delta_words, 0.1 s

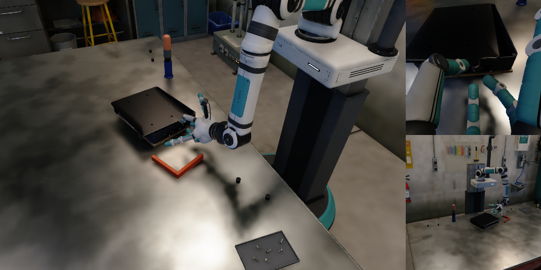R -39 701 875, -63 37 68, 58 81 10, 31, tips 0 -24 146, 112 -36 130, 14 19 146, -14 19 146, -111 -36 131. Base. Camera 773, 2 65 76, 100 -2 0

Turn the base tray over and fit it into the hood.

R up 5 near 3 tipnear 6 cw 5 tipleft 6t500501500i501500500m500500500r499500500l498499498 B500500500
